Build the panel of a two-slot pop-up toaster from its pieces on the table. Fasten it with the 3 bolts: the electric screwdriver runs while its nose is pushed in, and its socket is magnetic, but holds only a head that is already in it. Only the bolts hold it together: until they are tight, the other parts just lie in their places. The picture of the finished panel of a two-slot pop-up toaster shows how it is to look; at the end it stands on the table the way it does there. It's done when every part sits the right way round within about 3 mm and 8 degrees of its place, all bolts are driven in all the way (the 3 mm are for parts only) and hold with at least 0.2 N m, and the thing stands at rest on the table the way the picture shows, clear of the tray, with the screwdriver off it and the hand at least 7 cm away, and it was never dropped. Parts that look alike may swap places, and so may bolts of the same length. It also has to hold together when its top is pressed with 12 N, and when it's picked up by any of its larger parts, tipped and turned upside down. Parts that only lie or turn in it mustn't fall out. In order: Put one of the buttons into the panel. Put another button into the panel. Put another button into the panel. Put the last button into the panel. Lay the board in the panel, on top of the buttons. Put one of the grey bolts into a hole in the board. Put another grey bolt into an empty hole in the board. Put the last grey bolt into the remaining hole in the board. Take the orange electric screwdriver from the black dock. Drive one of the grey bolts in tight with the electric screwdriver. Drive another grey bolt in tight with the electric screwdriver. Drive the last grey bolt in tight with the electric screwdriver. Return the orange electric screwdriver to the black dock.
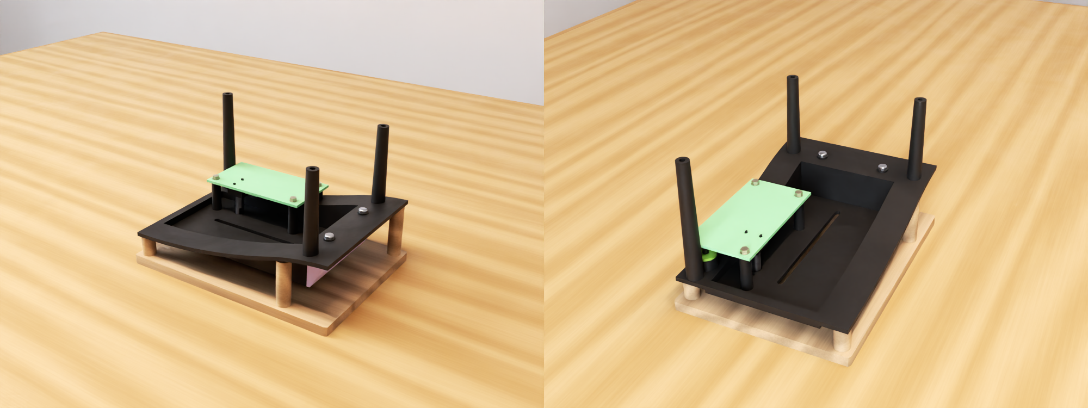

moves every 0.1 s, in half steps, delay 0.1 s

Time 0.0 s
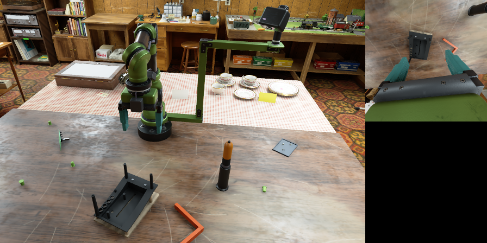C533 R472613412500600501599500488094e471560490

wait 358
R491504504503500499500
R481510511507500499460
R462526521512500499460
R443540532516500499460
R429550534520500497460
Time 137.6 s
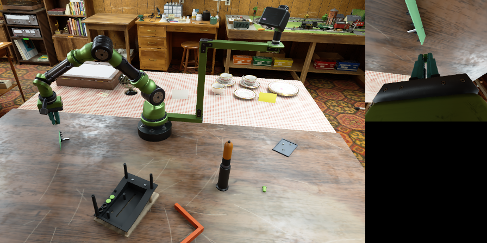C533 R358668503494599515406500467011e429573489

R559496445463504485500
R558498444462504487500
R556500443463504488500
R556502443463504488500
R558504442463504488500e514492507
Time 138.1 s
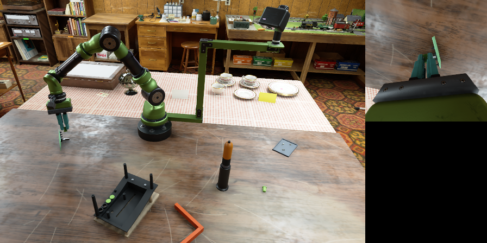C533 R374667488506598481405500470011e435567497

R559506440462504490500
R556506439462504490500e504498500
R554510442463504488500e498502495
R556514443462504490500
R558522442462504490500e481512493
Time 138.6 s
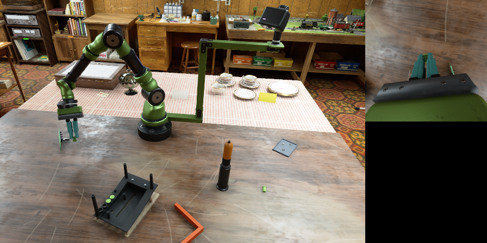C533 R390668472514585448404500474011e437566498

R558528442462504490500e471522478
R553542448466504492500
R545554456471504494500e445544472
R527548473482502495500
R509534491e470532476
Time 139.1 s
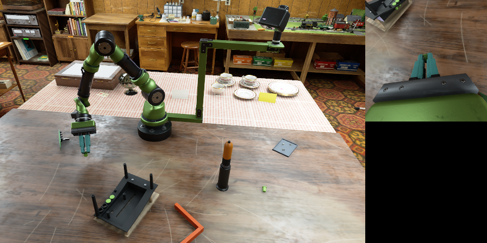C533 R404678458518563424403500478011e428572493

R500518500
hold
hold
hold
hold
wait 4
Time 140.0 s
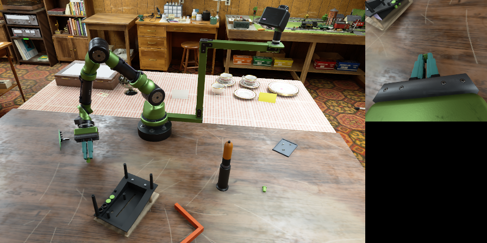C533 R405682457518560422403500478011e424577490

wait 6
R500502500
R497506501
R497508501
R499508502
R499506502
hold
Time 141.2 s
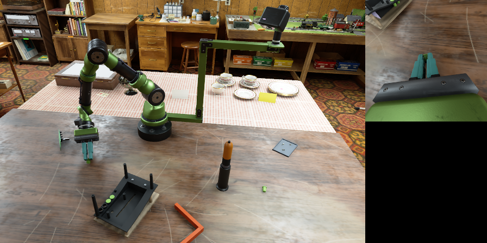C533 R405684457518560422403500477011e423578490

hold
hold
hold
hold
R500500500499500502517
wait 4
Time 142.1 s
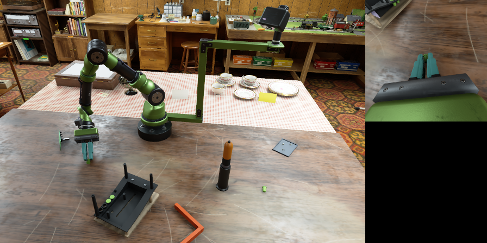C533 R405684457518560422403500478019e423578490

hold
hold
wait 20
R500498500
R500490500
R500484500500494500500
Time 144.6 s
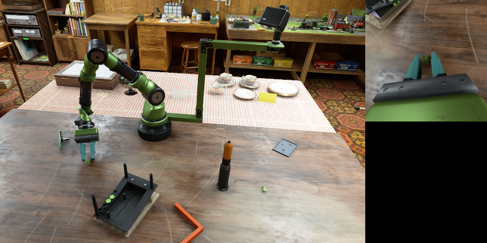C533 R405684457518560422403500478028e423578490

R500488500498482499500
R499494502498472499500
R502496501498466499500e487520482
R503496499496462498500
R501496498497462496500
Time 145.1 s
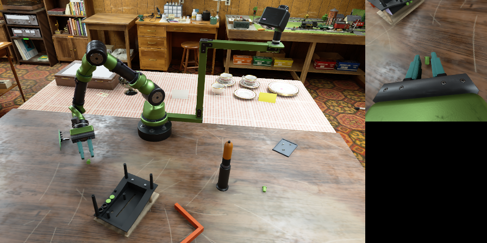C533 R405681457535559427410500457028e422579489

R498496499499462497500
R501498498498462499500
R501500498496462498500
R501500498496462498500
R500498500499462497500
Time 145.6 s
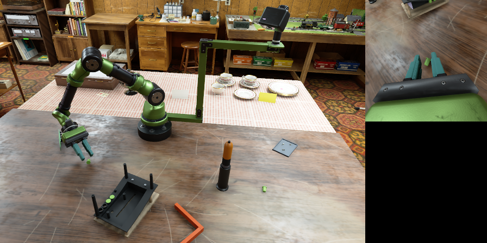C533 R405681457560556443431500428028e417585487

R498496499499462497500
R499498497497462496500
R501498498496462498500
R500498500499462497500
R500498500499462497500
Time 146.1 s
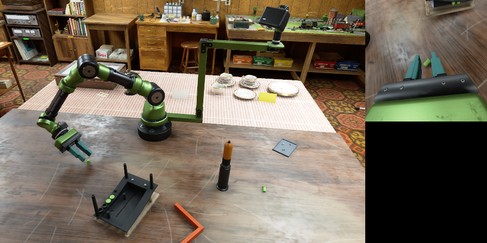C533 R405680457577554467461500408028e413591486

R501498498499462497500
R503498499499462497500
R502498501499462497500
R500498500499462497500
R501498498499460497500
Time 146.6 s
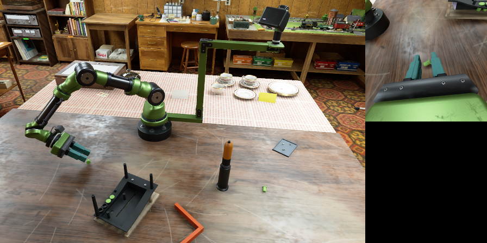C533 R405679457585552496495500400028e411597482

R500498500501460498500
R502498501502462496500
R500498500502462496500
R500498500502462496500
R500498500501462498500
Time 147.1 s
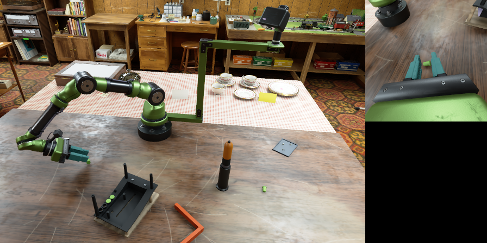C533 R405679457582550527531500405028e410604477

R500498500501462498500
R498498499502462496500
R498500499502462496500
R500500500501462498500
R501498498501462498500
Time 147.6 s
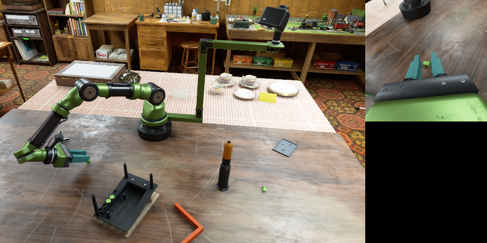C533 R405678456569548555562500422028e413608470

R501498498502460496500
R502498501504460497500
R502498501503462499500
R500498500503462499500
R498498499503462499500
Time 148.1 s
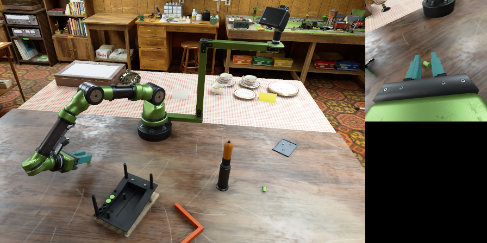C533 R405678456546546576586500449028e419608463

R500498500503462499500
R501498498503462499500
R499498497503462499500
R498498499503462499500
R500498500503462499500
